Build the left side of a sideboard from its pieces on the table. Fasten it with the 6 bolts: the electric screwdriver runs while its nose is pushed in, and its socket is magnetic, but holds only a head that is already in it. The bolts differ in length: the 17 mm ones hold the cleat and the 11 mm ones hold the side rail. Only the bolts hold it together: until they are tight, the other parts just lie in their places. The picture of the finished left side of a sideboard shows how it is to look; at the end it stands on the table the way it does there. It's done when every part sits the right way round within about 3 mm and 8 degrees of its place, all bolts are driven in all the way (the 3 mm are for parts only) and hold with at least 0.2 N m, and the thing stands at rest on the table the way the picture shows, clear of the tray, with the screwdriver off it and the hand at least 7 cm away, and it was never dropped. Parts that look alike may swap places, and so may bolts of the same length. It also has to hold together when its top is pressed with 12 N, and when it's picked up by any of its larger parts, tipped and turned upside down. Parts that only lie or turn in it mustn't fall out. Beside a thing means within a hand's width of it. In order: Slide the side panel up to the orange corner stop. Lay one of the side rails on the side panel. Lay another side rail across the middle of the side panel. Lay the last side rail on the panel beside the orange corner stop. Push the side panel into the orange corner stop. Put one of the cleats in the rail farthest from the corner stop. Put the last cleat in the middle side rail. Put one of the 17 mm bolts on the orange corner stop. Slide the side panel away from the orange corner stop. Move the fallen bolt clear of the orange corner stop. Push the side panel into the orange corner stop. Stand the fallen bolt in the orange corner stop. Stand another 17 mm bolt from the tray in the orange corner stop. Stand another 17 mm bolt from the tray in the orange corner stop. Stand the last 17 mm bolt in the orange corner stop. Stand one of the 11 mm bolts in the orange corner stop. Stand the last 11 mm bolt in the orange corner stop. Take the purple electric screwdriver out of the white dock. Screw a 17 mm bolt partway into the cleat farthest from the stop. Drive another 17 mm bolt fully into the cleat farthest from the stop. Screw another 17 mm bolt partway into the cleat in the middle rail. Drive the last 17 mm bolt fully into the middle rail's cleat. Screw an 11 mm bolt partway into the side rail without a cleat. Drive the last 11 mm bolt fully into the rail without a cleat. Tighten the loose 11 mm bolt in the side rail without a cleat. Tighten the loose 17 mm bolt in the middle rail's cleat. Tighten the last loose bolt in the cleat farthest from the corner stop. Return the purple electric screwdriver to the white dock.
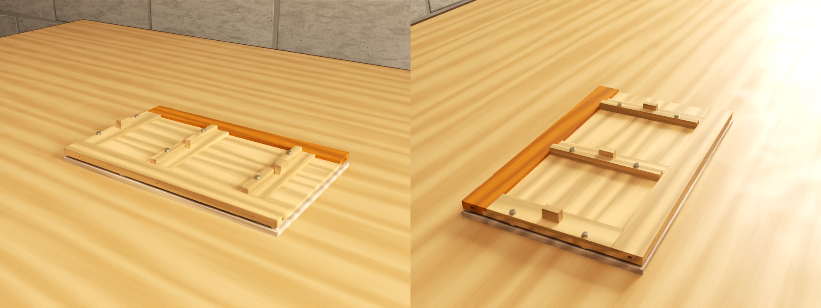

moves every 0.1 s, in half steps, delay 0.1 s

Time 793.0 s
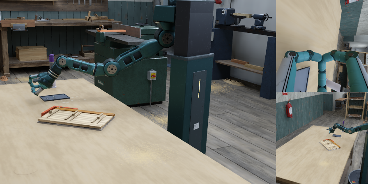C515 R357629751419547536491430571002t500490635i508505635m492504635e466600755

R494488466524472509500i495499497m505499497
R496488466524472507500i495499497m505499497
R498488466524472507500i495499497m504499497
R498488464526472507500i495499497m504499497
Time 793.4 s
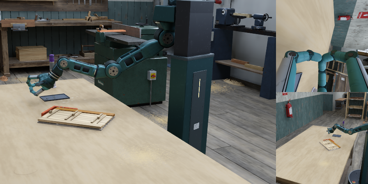C515 R355626743410536526483418555002t500490636i508505635m493504635e467602753

R500490464526472507500i495499497m505499497
R502492464524472507500i495499497m505499497
R504494462524472507500i495499497m505499497
R504494460526472507500i495499497m505499497
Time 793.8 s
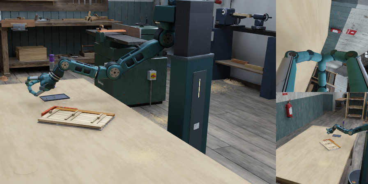C515 R355624735405528513478409534002t500490636i508505635m493504635e469603751

R506494460526472507500i495499497m505499497
R508494460524474507500i495499497m505499497
R510496459526474507500t500501500i495499496m505499497
R510498459526472507500i495499496m505499497
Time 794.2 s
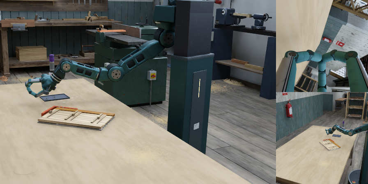C515 R356623727402522498478403512002t500490636i508505635m493504635e471605749

R512498461526472505500i495499496m505499497
R514496461526472505500i495499497m505499497
R516494461526474505500i495499496m505499497
R518492461526474505500i495499496m505499497
